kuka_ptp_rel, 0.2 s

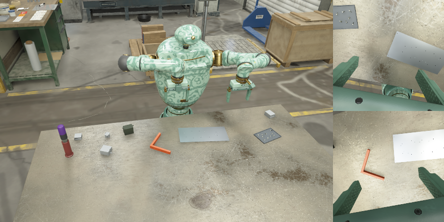R joints 132 35 -99 106 -101 112 -146, 465 -137 289, 0 0 -100, 1 100 0, 110. L joints 121 44 -90 99 150 -126 101, 512 217 279, 0 0 -100, 0 -100 0, 110. Torso joints 230. Base. Camera 1629 -432 1090, -79 16 -59, 19 98 1

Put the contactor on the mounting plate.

R: PTP_REL {A1 -0.82, A2 3.78, A3 -1.53, A4 -0.74, A5 -2.68, A6 -1.66, A7 2.46}
